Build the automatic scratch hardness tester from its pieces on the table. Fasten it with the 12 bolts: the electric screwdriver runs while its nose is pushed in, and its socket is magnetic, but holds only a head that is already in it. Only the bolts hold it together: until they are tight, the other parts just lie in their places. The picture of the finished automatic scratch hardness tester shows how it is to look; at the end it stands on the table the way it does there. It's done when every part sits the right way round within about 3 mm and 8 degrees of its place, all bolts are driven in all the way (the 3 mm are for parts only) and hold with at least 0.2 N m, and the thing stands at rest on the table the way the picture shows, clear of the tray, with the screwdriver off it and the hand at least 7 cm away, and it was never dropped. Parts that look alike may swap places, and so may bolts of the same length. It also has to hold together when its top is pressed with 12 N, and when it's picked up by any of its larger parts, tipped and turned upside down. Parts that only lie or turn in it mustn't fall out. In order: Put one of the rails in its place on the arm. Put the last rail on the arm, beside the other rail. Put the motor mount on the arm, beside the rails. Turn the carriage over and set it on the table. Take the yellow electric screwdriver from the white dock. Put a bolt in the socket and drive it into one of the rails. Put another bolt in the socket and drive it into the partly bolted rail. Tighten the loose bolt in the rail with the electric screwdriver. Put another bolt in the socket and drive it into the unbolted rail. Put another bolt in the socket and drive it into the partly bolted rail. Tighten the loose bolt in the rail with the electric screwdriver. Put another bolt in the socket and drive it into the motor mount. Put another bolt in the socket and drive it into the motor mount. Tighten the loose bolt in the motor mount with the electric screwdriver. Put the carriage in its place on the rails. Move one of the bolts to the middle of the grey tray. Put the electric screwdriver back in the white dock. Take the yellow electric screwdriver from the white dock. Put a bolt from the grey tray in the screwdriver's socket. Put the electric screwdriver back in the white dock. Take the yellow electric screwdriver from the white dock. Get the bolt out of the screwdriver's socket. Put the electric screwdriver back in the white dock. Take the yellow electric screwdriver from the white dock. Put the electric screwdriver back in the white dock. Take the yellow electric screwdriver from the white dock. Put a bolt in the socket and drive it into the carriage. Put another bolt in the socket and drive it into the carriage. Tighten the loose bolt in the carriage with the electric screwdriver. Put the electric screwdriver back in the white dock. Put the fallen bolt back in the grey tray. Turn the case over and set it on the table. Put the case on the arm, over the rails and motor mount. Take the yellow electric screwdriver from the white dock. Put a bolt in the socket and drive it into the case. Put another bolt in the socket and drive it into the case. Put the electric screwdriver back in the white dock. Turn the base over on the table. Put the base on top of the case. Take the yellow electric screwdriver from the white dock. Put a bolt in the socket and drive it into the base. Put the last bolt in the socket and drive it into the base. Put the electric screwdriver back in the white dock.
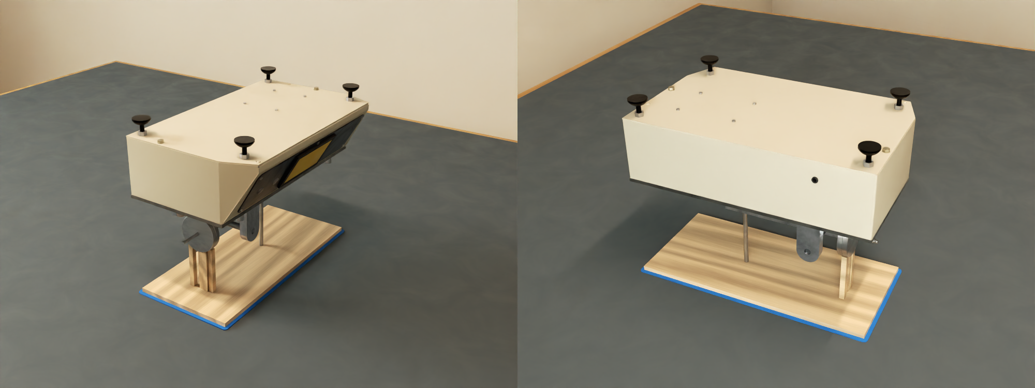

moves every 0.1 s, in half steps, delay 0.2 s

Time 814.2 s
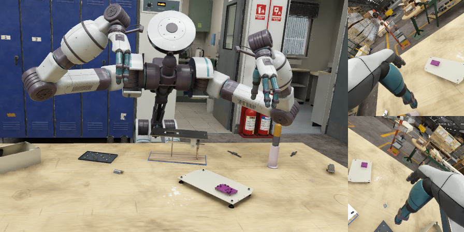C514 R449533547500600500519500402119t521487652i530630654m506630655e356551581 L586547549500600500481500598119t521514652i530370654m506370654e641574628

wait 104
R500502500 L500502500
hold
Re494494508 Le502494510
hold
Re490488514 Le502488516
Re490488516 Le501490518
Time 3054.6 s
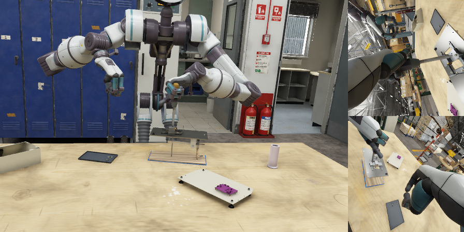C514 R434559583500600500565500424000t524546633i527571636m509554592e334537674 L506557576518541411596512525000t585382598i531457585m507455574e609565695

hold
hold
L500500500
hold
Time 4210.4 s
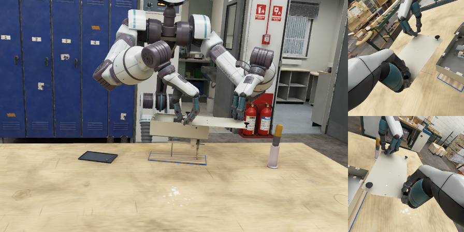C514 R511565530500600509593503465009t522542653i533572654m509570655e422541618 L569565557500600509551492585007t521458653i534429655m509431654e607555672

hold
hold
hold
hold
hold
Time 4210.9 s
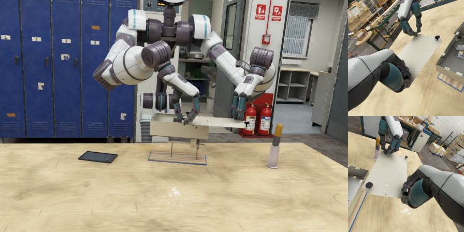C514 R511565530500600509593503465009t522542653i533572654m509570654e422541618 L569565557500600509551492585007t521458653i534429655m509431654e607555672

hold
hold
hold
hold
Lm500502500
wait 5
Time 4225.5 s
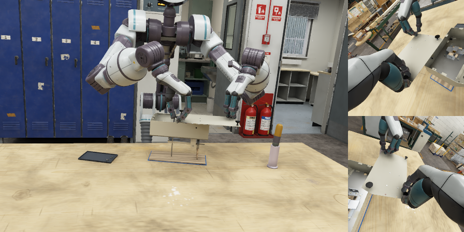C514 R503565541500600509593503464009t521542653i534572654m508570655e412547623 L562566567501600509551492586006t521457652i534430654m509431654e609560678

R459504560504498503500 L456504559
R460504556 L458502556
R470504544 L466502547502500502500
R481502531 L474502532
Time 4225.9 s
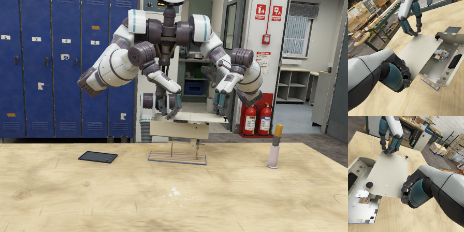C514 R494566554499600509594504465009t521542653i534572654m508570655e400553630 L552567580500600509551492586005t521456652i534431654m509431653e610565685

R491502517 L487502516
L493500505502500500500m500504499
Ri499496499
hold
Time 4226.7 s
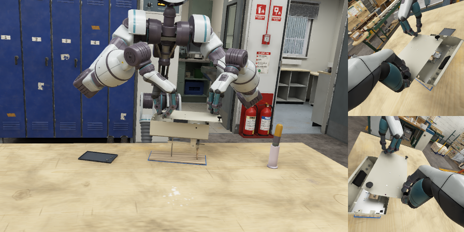C514 R490567559499600510594505465009t521542653i534572654m508570655e394555635 L548568586499599510551491586005t521457652i534431654m509432654e610567688

L498498500
hold
hold
R500498500
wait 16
Ri499495498
hold
hold
hold
hold
hold
Rm501496498
hold
hold
hold
hold
hold
hold
Ri499496499
hold
hold
hold
hold
hold
hold
Rt502511497
hold
hold
hold
hold
Rt501511497
hold
hold
hold
hold
hold
hold
hold
hold
hold
hold
hold
hold
hold
hold
hold
Rm499495498
hold
Rm499495497
hold
hold
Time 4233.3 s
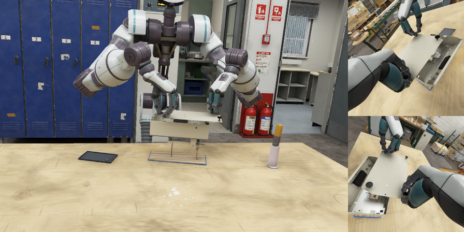C514 R490567559499600510594505465009t522542653i534572654m508570654e394555635 L548568586499599510551491586005t521456652i534431654m509432654e610567689

Rm500496498
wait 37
Ri499495498
hold
hold
hold
hold
hold
hold
hold
hold
hold
hold
hold
hold
hold
hold
Rm500497499
hold
hold
hold
Rm500496498
hold
hold
hold
hold
hold
hold
hold
hold
Rt501512497
hold
hold
hold
hold
hold
hold
hold
hold
hold
hold
hold
hold
hold
hold
hold
hold
hold
hold
hold
hold
hold
hold
hold
hold
hold
hold
hold
hold
hold
hold
hold
hold
hold
R497500504 L493498503
R494500511 L490498511
R486500522 L480500525
R476502536 L471502540
R468504547 L463506549
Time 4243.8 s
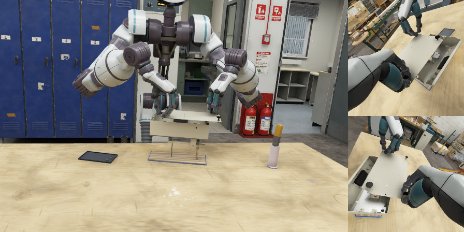C514 R489567561499599510594505465009t521542653i534572654m508570654e393555635 L547568588499599510551491586005t521457652i534431654m509432654e610567689

R465506551 L460504554498500500500
R468508545 L463508549
R476514536500498500500 L474514536
R486516522t502512496 L482518521
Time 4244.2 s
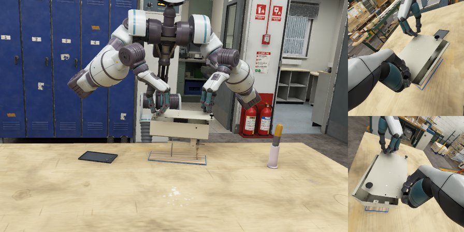C514 R483569570499600509594504465009t521542653i534572654m508570654e385557642 L540569598500600509551492586005t521456652i534431654m509432654e610570694

R494518509 L492518509
R500514502 L498516502
R502510500 L498512500
R502504500 L496506501500498502500
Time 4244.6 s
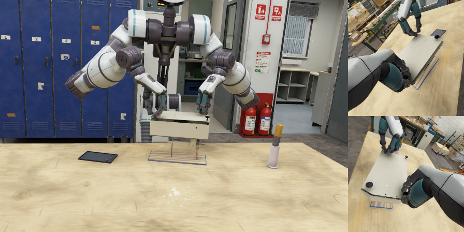C514 R480572574499600509594504466008t521542653i534572654m509570654e380559646 L538573602500600509551492586005t521457652i534431654m509432654e609573698

Ri498495499
hold
hold
hold
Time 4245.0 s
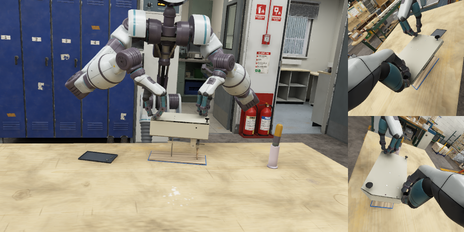C514 R480573574499600509594505466009t521542653i534572654m508570654e380560647 L537575602499600509550493586005t521457652i534431654m509432654e609574699

hold
hold
hold
hold
hold
hold
hold
hold
hold
hold
hold
hold
hold
hold
hold
hold
hold
hold
hold
hold
hold
hold
hold
hold
hold
hold
hold
hold
hold
hold
hold
hold
hold
hold
hold
hold
Li499504499
hold
hold
Rt501512497
hold
hold
hold
hold
hold
hold
hold
hold
hold
hold
Rt502512496
hold
hold
hold
hold
hold
hold
hold
hold
hold
hold
hold
hold
hold
hold
Rt502512497
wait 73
Rm500497499
hold
hold
Rm500496498
hold
hold
hold
hold
hold
hold
hold
hold
hold
hold
hold
hold
hold
hold
hold
hold
hold
hold
hold
hold
hold
hold
hold
hold
hold
hold
hold
hold
hold
hold
hold
hold
hold
hold
hold
hold
hold
hold
hold
hold
hold
Rt503512497
hold
hold
hold
hold
hold
hold
hold
hold
Rt502512496
hold
hold
hold
hold
Rt502512497
hold
hold
hold
hold
hold
hold
hold
hold
hold
hold
hold
hold
hold
hold
hold
hold
hold
hold
hold
hold
hold
hold
hold
hold
hold
hold
hold
hold
hold
hold
hold
R502500500 L500498498
R502502500 L500500498
R502502500 L498502498
R502502500 L498502500
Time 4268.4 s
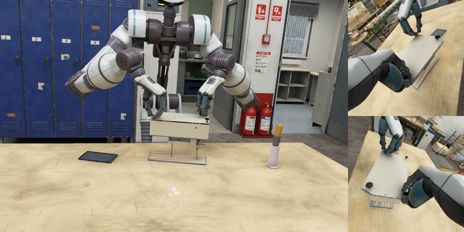C514 R480574574499600509594505466009t521542653i533572654m509570655e380560647 L538575602499600509550493586005t521457652i534431654m509432654e609574699

L498502500
R502502500
R504502503 L500502502
R504502503 L500502502
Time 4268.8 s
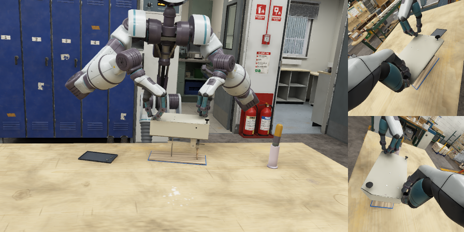C514 R480574574499600509594505466009t521541653i533572654m509570655e380560647 L538575602499600509550493586004t521457652i534432654m509432654e609574700

R500502502 L496504501
R498502500 L494502499
hold
R502500500 L498500500
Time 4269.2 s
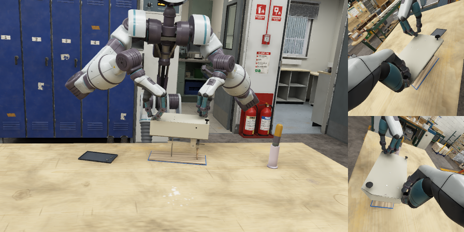C514 R480574575499600509594504466009t521542653i533572654m509570654e380560647 L537576602499600509550493586004t521457652i534432654m509433654e609574700

R504500501 L500500500
R504502501 L500502500
R500500500t501512497i500495498m500496499 L498502500i499503499m500503499
R498500500 L496502499i499503499
hold
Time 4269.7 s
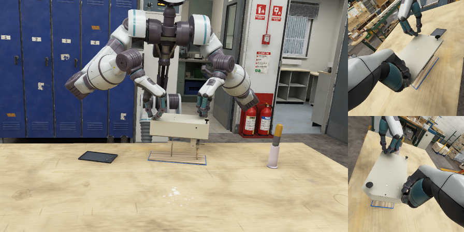C514 R480575575499600509594504466006t521543653i533570654m509569654e380560648 L537576602499600509550493586001t521455652i533433653m509434653e609574700

R502502500 L498502502t502491498
R504502503i499497499 L500502502
Ri499497499m500496499 Lm500502499
R500500500t502510497 L498502502
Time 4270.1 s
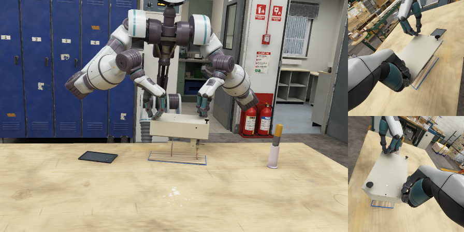C514 R480575575499600509594504466002t521545653i533568653m509568654e379560648 L537576602499600509550493586000t521454652i533434653m509435653e609574701

R498502500 L496502501t502492498
Rt502510497m500496498 Li500502500
R502500500m500495497 Li500502500
L500502500
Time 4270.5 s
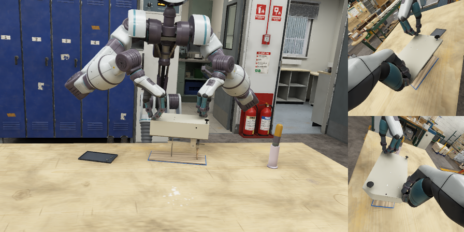C514 R479575575499600509594504466001t521547652i533568653m509567655e379560648 L537576603499600509550493586000t521452652i533435653m509436652e609574701

Lt501492498m500502500
L500502502i500502500
hold
Re487486496 Lm499503499e537466494
Lt501491497i499503499
hold
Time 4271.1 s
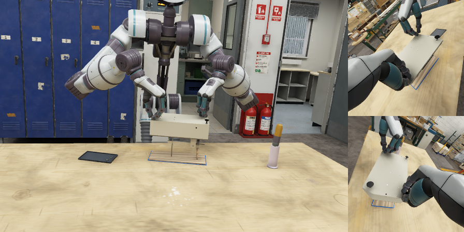C514 R479575575499600509594504466000t521546652i533567653m509567654e379560648 L537576602499600509550493586000t521453652i533437653m509437653e609574701

Lm500503499
hold
R502500500
R504500501
R504502501
R502502500
R500502502 L498504502
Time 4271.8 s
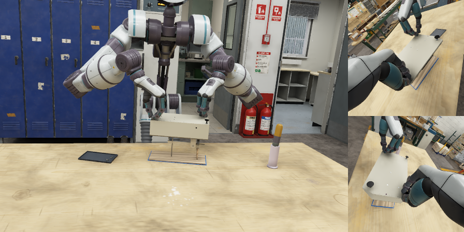C514 R479575575499600509594505466000t522547652i533567653m509567654e377559648 L537576603499600509550493586000t521452652i533437653m509437653e614570700

R500502500 L498504500
R500502498
R503502496 L500502498
hold
R502502498 L500502500
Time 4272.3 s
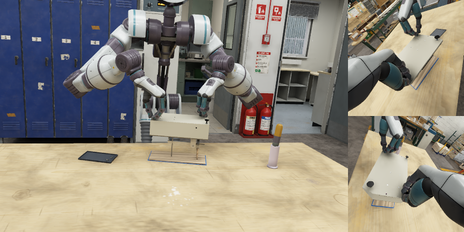C514 R479575575499600509594504466000t522547652i533567653m509567654e377559648 L537576603499600509550493586000t521452652i533438653m508437653e614570700

R502502500
hold
R502500500
hold
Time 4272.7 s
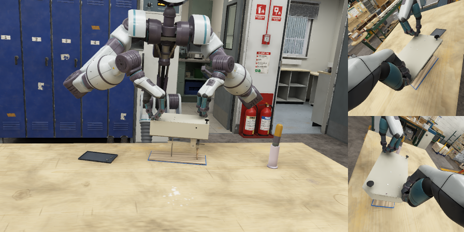C514 R479576575499600509594504466000t522548652i533567653m509565653e377559648 L537576603499600509550493586000t522452652i532438653m508438653e614570700

hold
Le511488498
hold
hold
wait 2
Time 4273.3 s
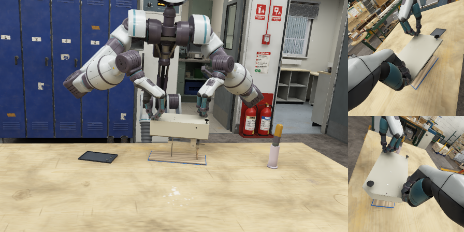C514 R479576575499600509594504466000t522548652i533567653m509564653e377559648 L537576603499600509550493586000t522452652i532438653m508438653e615568700

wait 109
Ri500499500
hold
hold
Ri500498500
hold
hold
Rm500497499
hold
hold
hold
hold
hold
hold
hold
hold
hold
hold
hold
hold
hold
hold
hold
hold
hold
hold
hold
hold
hold
hold
hold
hold
hold
hold
hold
hold
hold
hold
hold
hold
hold
hold
hold
hold
hold
hold
hold
hold
hold
hold
hold
hold
hold
hold
hold
hold
hold
hold
R502496500
hold
Rt500505499i500501500m500501500 L500500500t501495498i500498500m500498500
Rt499498500i500507501m500507501 Lt500503500i501491501m500491501
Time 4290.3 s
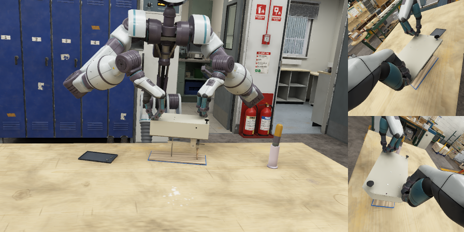C514 R479576575499600509594504466000t522548652i533566653m509564653e377559648 L537577603499600509550493586000t522452652i532438653m508438652e615569700

Rt499492501i501510501m500511501 Lt500509501i501488501m500489501
Rt499491501i501510501m500512501 Lt500510502i501486502m501487502
Rt499492501i500506501m500510501 Lt500508501i501487502m501487502
Rt500497500m500505500 Lt500503501i501489502m501489503
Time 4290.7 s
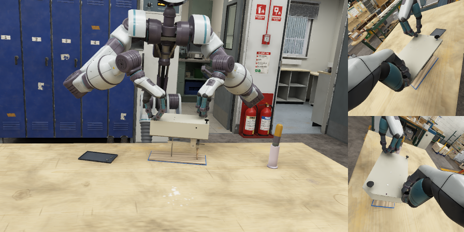C514 R480576576499600509594504466009t522543653i534573654m509572654e377559648 L537576603499600509550493586005t522457652i533431653m508431652e615568700

Rm500501500 Lt500501500i501491502m501491503
Ri500501500 Lt500501500i501492502m500492503
Rt500496500i500504499m500503500 Lt500504500i500489501m500488502
R500498498t500493500i500507499m500506500 L500504498t500507500i500486501m500485502
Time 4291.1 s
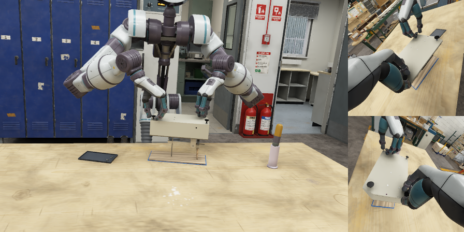C514 R480576576499600509594504466019t521538653i533577655m509579654e377559648 L537576603499600509550493586019t522462653i533422654m509423654e615568700

R500496498i500506500 L500502498i500487500m500485501
R500494498 L500500498
hold
R498496500 L500500498i500503500
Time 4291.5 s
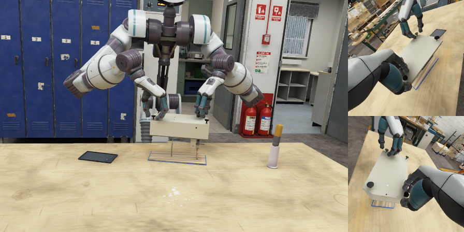C514 R480575576499600509594504466031t521532653i533584654m509584654e377559648 L537575603499600509550493586038t522468653i533409655m509411654e615568700

Li500507500m501499502
Li500508500m501500502
Lm501502501
Lm500503501
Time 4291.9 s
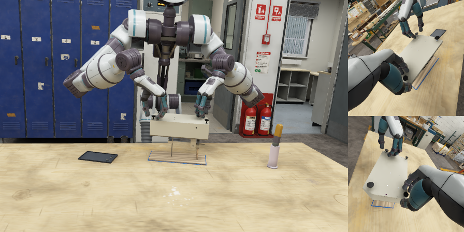C514 R479574575499600509594504466032t521532653i534584655m509584654e377558647 L537575602499600509550493586038t522469653i534412655m509408655e615568699

Lm500504500
Lm500505500
Lm500505499
hold
Lm499503499
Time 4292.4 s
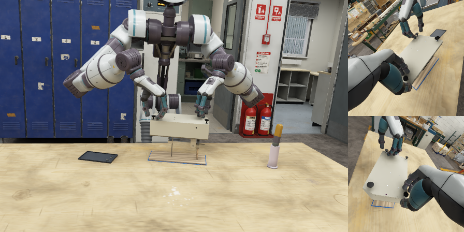C514 R479574575499600509594504466032t521532653i534584655m509584654e377558647 L537575602499600509550493586035t522469653i533415655m510412655e615568699

hold
R500498500 L500498500
R500488500 L498488500
R500476500 L498476502m500499500
R500466498 L500464502
